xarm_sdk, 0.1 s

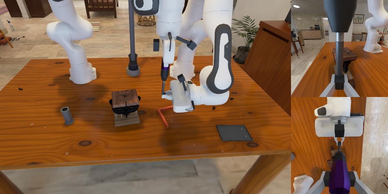R 501 132 353, 1 0 -100, 99 -10 1, 32. L 504 140 180, -9 -100 0, -100 9 0, 0. Camera 1118 3 669, -78 6 -63, 7 100 1
right.set_servo_cartesian([501.4, 132.1, 353.0, 179.4, -0.2, 84.1])
right.set_gripper_position(341)
left.set_servo_cartesian([503.9, 140.0, 179.5, -159.7, -89.7, -115.6])
left.set_gripper_position(0)

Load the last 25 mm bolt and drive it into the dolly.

right.set_servo_cartesian([501.9, 131.2, 349.7, 179.7, -0.3, 84.1])
right.set_gripper_position(249)
left.set_servo_cartesian([504.1, 139.8, 181.2, -106.3, -89.8, -168.9])
